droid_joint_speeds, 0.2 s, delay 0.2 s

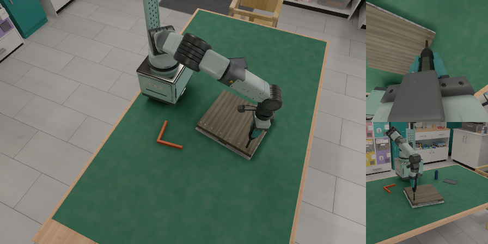R joints 49 57 51 88 -49 61 -6, 513 -201 195, -3 -1 -100, 37 -93 0, 34. Camera 463 -848 1108, -23 51 -83, 91 41 0

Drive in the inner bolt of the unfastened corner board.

[0.00, 0.00, 0.00, 0.00, 0.00, 0.00, 0.00, 0.74]
